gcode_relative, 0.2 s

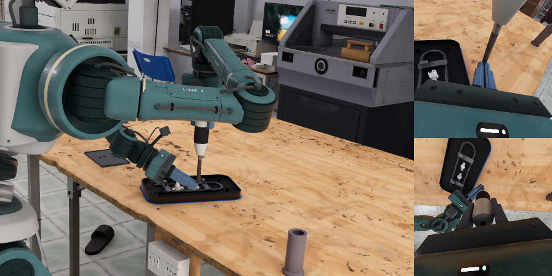R 426 -120 233, 1 1 -100, 29 -96 -1, 37. L 416 -108 63, 58 -69 -43, -77 -64 0, 2. Base. Camera -485 -1133 592, 65 71 -28, 75 -66 6

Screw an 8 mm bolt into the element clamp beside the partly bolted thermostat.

T1 G91 G1 X0.3 Y0.5 Z2.9 A0.0 B0.0 C0.0 S0.1
T2 G91 G1 X0.0 Y0.0 Z0.0 A0.0 B0.0 C0.0 S2.9
